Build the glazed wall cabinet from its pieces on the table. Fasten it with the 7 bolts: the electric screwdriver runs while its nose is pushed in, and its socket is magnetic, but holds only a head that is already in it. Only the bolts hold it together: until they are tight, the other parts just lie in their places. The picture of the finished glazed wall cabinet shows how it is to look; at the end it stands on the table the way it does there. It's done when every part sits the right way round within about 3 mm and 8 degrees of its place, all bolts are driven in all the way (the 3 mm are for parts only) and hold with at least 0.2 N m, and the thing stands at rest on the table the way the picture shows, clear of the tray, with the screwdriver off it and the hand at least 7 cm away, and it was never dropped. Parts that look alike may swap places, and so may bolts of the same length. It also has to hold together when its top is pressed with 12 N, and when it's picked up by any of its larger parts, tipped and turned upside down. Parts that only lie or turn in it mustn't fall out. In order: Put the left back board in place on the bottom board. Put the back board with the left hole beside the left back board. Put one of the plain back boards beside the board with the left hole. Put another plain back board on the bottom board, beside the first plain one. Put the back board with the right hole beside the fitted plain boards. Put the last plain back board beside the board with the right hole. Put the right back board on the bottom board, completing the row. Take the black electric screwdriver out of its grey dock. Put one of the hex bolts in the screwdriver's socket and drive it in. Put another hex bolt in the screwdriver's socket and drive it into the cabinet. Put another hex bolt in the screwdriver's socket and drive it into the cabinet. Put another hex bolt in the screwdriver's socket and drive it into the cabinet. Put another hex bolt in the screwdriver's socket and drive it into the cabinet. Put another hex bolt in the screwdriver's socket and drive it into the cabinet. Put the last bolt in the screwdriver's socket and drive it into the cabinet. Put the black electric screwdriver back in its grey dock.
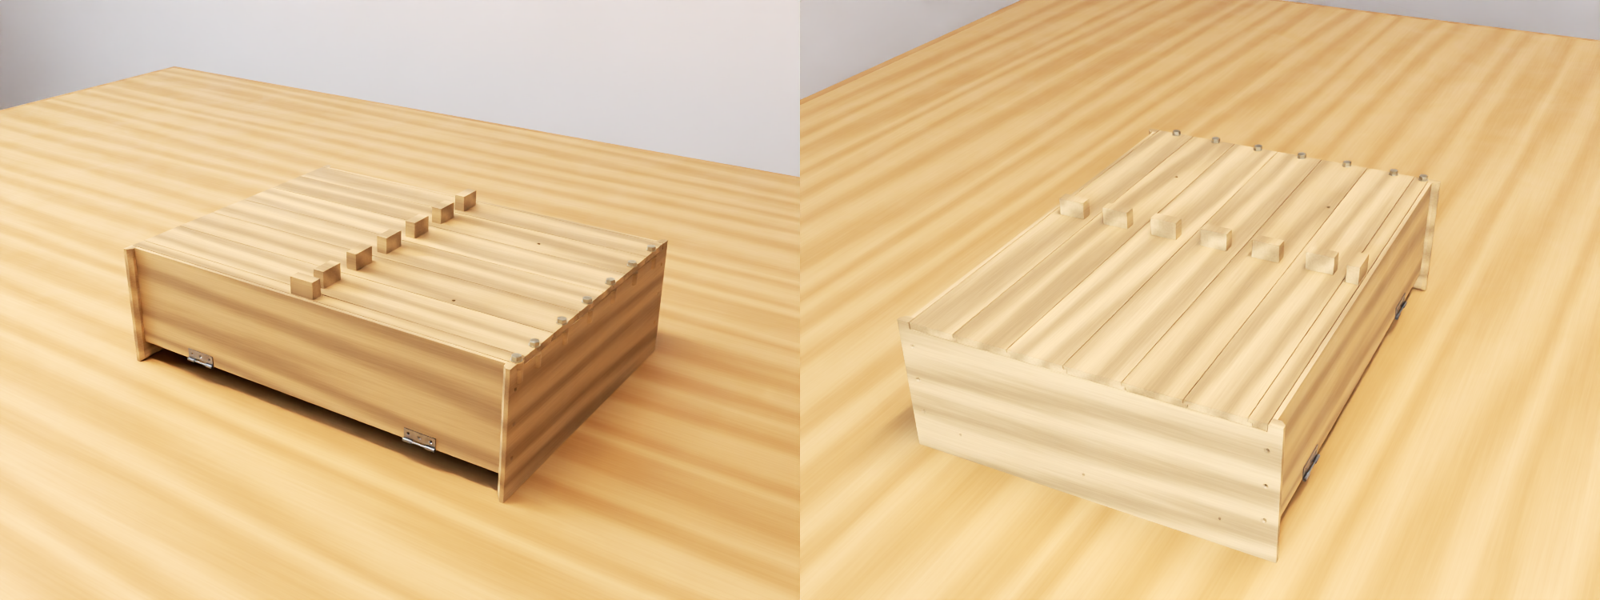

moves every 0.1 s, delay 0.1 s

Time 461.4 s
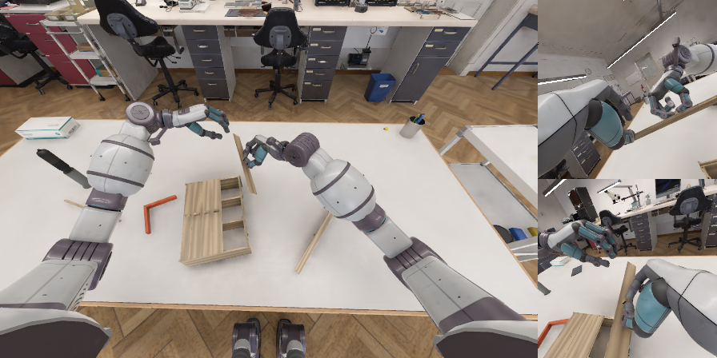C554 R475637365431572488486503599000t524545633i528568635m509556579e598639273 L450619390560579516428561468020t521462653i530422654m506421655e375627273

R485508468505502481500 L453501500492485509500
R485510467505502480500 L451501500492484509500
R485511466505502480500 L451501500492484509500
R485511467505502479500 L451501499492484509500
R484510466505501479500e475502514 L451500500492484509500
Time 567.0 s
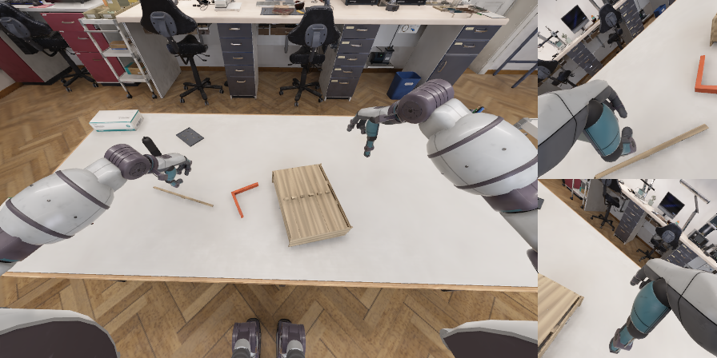C554 R586622382500600500482500598085t521487651i522629653m508554593e648598261 L406664362498600499469499405011t524464633i526419635m509446593e340598240

L485537478
L488530484500501499500
L493522491
L497514497
L500509499
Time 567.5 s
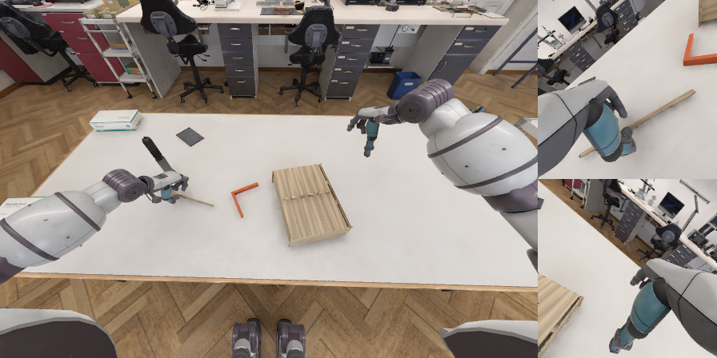C554 R586622382500600500482500598085t521487652i522629653m508554593e648598261 L401678355500600500467500405011t524464633i526419635m509446593e338596233

hold
L500501500
hold
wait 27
L500503500
L500506500
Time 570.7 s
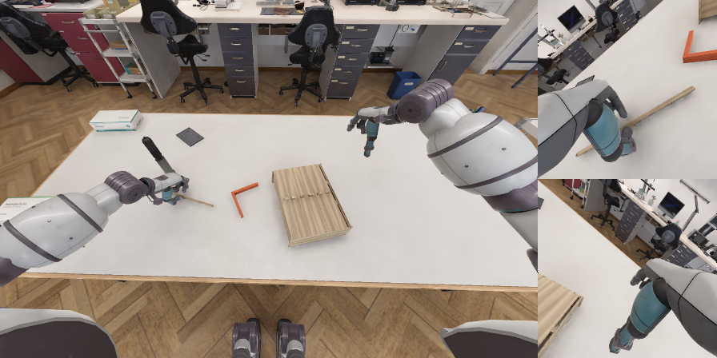C554 R586622382500600500482500598085t521487652i522629653m508554593e648598261 L401679355500600500467500405011t524464633i526419635m509446593e338597233

L500508500
L500508500
L500507500
L500506500
L500504500
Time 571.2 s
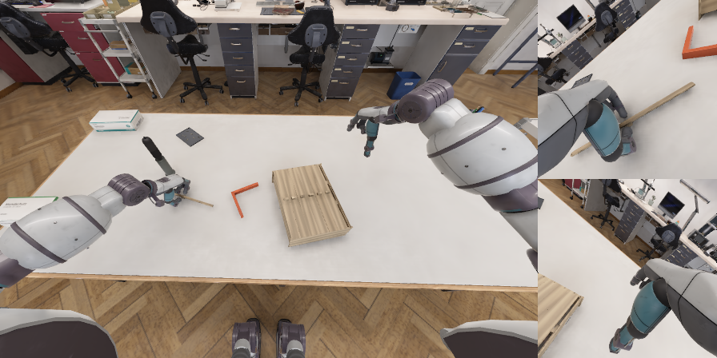C554 R586622382500600500482500598085t521487652i522629653m508554593e648598261 L401683355500600500467500405011t524464633i526419635m509446593e339599233

L500503500
L500502500
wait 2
Lt500497500i500503500
Lt500495500i500505500
hold
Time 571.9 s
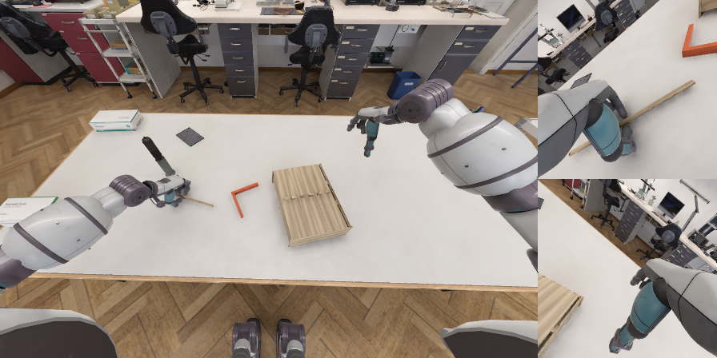C554 R586622382500600500482500598085t521487652i522629653m508554593e648598261 L401683355500600500467500405009t524463633i526421635m509446593e340600233

Li501505500
Lt500498500i501505500
hold
Lt500497500i500505500
Lt500497500i500505500
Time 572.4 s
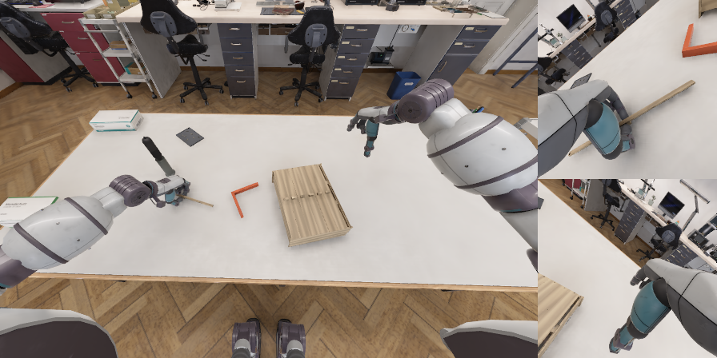C554 R586622382500600500482500598085t521487651i522629653m508554593e648598261 L401684355500600500467500405001t524458633i527428635m509446593e340600233

Lt500496500
Lt500500499i500500499
Lt501498498i501502498m500500497
Lt501496497i501504497m500501496
hold
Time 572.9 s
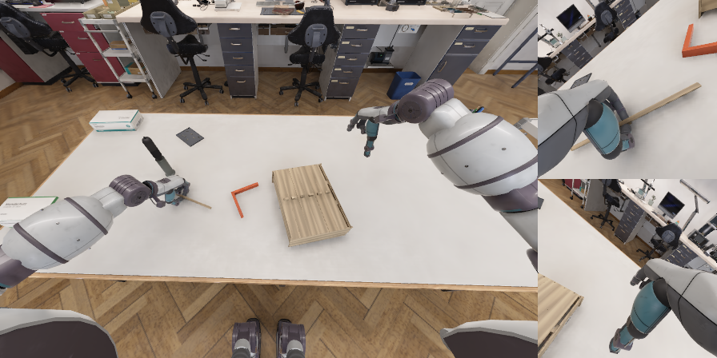C554 R586622382500600500482500598085t521487652i522629653m508554593e648598261 L401684355500600500467500405000t524457633i528430635m509446591e340600233

Lt500495498i500504498m500500496
Lm500500496
Li501504499m500500496
Lt501496499m500500496
Lm500500496
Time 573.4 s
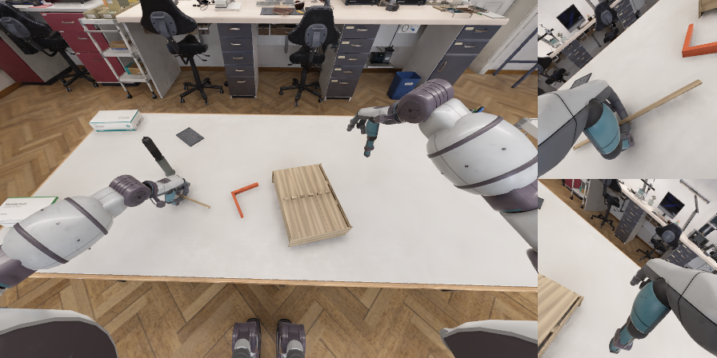C554 R586622382500600500482500598085t521487652i522629653m508554593e648598261 L401684355500600500467500405000t524455632i528431635m509446585e340600233

Lt501495499i500505498m500500496
Lm500500497
Li501505498m500499498
Lm500499498
Lm500498498
